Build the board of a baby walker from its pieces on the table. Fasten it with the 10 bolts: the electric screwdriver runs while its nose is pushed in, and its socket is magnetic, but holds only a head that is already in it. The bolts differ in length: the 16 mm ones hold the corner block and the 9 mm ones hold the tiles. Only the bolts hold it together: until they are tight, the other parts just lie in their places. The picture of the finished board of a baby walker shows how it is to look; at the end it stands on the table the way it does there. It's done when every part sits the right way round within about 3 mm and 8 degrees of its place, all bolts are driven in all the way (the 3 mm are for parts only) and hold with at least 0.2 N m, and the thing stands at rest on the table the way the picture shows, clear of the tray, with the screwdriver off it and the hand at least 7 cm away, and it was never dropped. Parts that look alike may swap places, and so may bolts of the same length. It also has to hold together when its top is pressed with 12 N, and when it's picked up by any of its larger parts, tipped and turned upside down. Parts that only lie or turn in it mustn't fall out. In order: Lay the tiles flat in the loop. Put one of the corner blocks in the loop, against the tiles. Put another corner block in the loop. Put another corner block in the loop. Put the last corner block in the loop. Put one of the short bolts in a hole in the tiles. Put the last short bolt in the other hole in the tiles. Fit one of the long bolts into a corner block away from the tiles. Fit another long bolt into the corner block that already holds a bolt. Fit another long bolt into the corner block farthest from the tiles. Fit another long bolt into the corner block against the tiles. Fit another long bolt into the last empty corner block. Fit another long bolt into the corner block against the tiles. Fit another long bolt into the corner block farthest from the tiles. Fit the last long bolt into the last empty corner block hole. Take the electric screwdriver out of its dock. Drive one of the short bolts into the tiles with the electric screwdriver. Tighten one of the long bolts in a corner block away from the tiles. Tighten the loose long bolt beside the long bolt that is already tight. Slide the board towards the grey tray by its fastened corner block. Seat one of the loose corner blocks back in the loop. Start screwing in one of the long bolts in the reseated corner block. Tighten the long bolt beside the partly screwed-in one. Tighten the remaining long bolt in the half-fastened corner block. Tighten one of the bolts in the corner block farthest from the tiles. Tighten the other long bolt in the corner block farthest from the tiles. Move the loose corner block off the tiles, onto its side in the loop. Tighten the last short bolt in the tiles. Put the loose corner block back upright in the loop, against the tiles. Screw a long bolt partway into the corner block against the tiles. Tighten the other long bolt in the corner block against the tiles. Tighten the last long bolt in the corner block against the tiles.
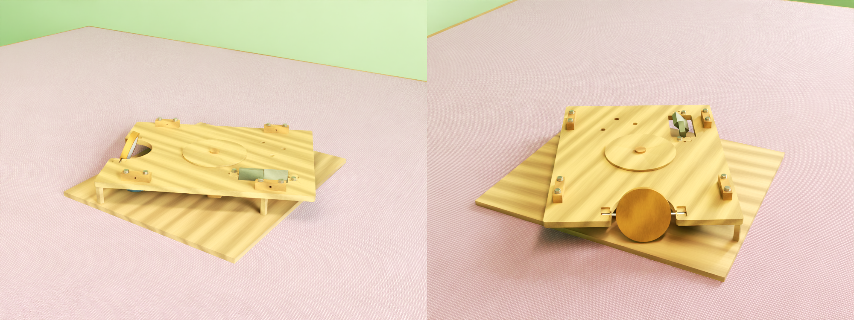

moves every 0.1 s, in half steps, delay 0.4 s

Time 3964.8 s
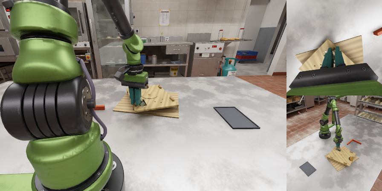C526 R486571369500600500406500534011e461457322

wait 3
R500498500500494500500
R501498501500484500500
R500500503500476500500
R501500501500470500500
R501500501500466500500
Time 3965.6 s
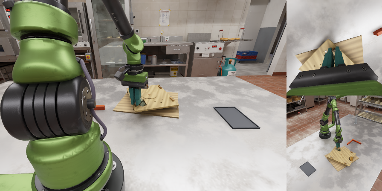C526 R486571369500600500406500534011e461457322

R501500501500464500500
R500500500500466500500
R500500500500466500500
R500502500500466500500
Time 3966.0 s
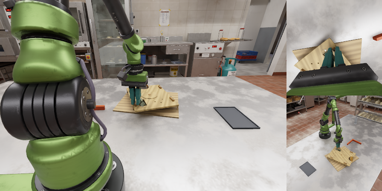C526 R486571370500600500402500518011e461457322

R499500501500466500500
R500500500500466500500
R500500500500466500500
R500500500500466500500
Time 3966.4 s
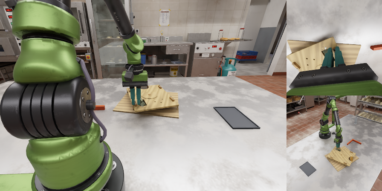C526 R487571370500600500400500493011e463457321

R500500500500466500500
R500500500500466500500
R500500500500466500500
R500500500500466500500
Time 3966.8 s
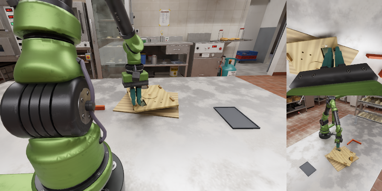C526 R487571370500600500405500468011e464457321

R500500500500466500500
R500500500500472500500
R499500501500480500500
hold
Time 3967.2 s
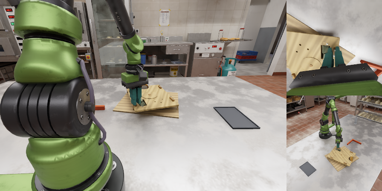C526 R487571370500600500417500445011e465457321

hold
hold
hold
hold
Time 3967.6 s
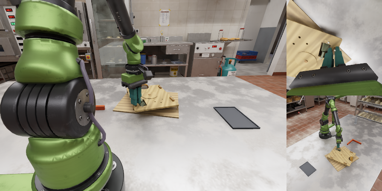C526 R486571370500600500430500429011e466457320

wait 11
R501502499
R501502496
hold
hold
hold
hold
hold
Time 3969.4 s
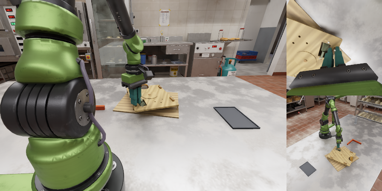C526 R486571370500600500430500428011e467457320

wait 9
R500500497
R500498497
hold
hold
hold
hold
hold
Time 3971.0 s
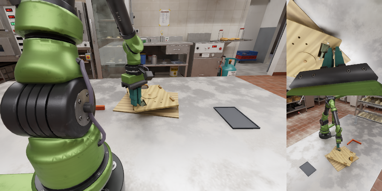C526 R486571369500600500430500428011e467457320

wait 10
R500500500500500500489
hold
hold
hold
hold
hold
hold
hold
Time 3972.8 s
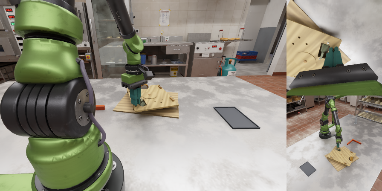C526 R486571369500600500430500428005e466457320

hold
hold
hold
R500502500
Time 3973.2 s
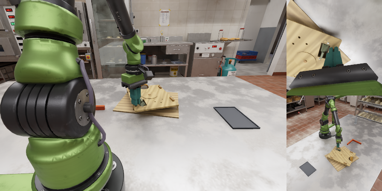C526 R486571369500600500430500428005e467457320

R500504497
R500506497
R500510497
R501512496
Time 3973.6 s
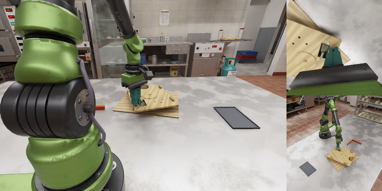C526 R486571369500600500430500428005e467457320

R500514494
R500516494
hold
R500518494
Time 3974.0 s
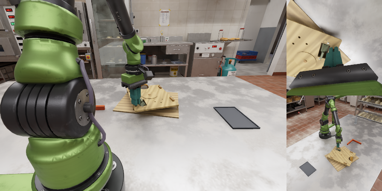C526 R486571369500600500430500428005e466457320

R500520494
hold
hold
hold
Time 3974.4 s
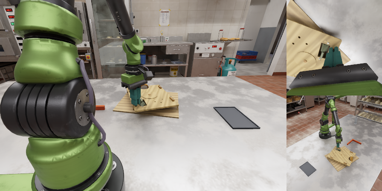C526 R486571369501600501430501428005e466456320

hold
hold
hold
R501524493
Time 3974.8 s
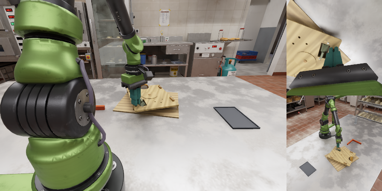C526 R486571369500600501430501428005e467456320

hold
R501528493497500500500
hold
hold
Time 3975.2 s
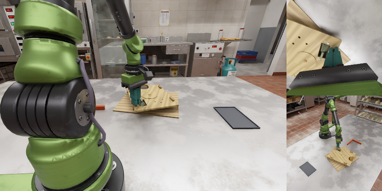C526 R486571369500600501430501428005e467456320

hold
hold
hold
hold
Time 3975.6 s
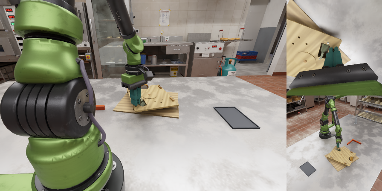C526 R486571369500600501431501428005e467457320

R500528492499510499500
R500528492499520499500
R500528492497528500500
R500526492496530502500
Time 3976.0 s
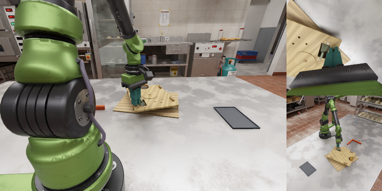C526 R486571369500600501431501428005e467457320

R500526492497532500500
R498526493497532500500
R500526492497530500500
R500526492497530500500
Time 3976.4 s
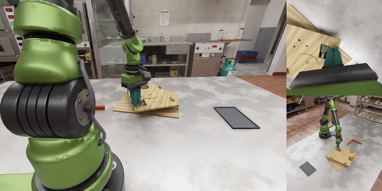C526 R486571369501600501423501436005e466456319

R500526492497530500500
R500528492497530500500
R500528492497530500500
R500528492497530500500
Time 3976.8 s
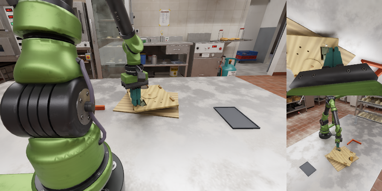C526 R486571369500600501411501454005e465457320

R500528492497530500500e488510525
R501528490497532500500
R501528490496530499500
R500528492494530500500
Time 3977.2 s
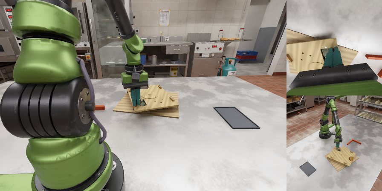C526 R486571369500600501404501473005e464457320

R500528492496530502500
R501528493497532500500
R501528493496532499500
R501528493496532499500
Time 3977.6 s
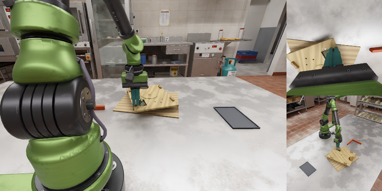C526 R486571369500600502400501494005e462457320

R501528493497532500500
R501528493497530500500
R502528491497522500500
hold
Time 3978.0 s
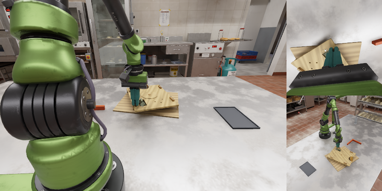C526 R486571369500600501401500515005e461457321

hold
R502526491497502497500
hold
hold
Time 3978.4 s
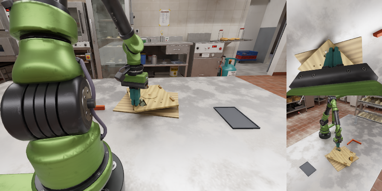C526 R486571369500600501405499532005e460457321

hold
hold
R501524493
R501518493
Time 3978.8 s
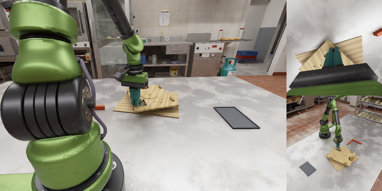C526 R486571369500600501406500534005e460457321

R501514496
R500510497
R501506499
R503502500
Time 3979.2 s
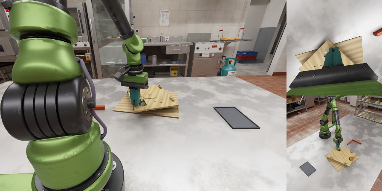C526 R486571369500600501406500534005e460457321

R503500500
hold
hold
hold
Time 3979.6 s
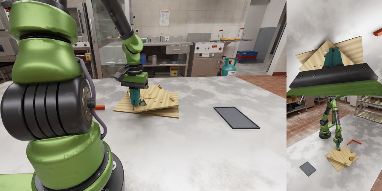C526 R486571369501600501406500534005e460457321

hold
hold
hold
R501500501500502500514
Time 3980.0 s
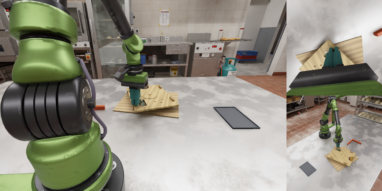C526 R486571369501600500406500534005e460457322

R501500501500502500506
hold
hold
hold
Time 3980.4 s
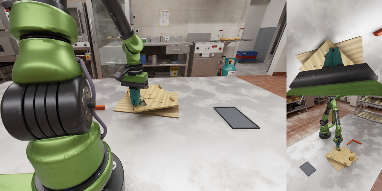C526 R486571369501600500406500534005e460457322

hold
hold
hold
hold
